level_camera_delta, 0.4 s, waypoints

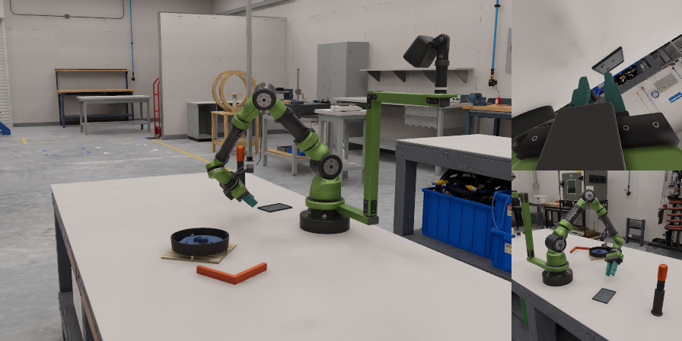R -18 454 1952, 55 62 56, -40 -39 83, 24. Camera 513, 0 17 98, 100 0 0

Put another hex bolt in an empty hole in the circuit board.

R560513589485472454500
